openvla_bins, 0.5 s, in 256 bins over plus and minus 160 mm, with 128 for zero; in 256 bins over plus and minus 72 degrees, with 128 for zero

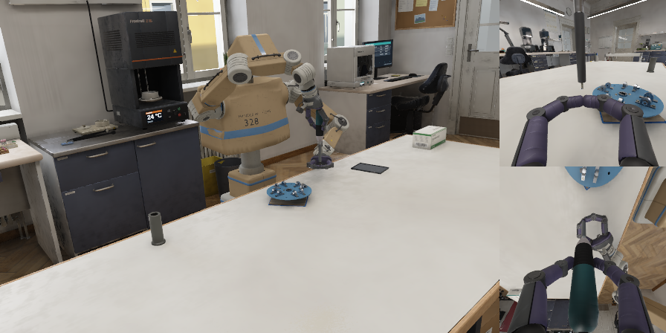R 283 -160 1648, 34 80 50, -63 -21 75, 24, tips 0 -19 145, 0 21 146. L 294 6 1700, -21 31 -93, -98 -1 22, 0, tips 0 7 129, 0 -5 130. Base. Camera 643, -7 -95 -31

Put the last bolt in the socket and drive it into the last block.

97 147 99 129 140 132 18 128 128 128 128 128 128 108 111 118 129 136 130 89 128 148 130 128 108 129 128 128 128
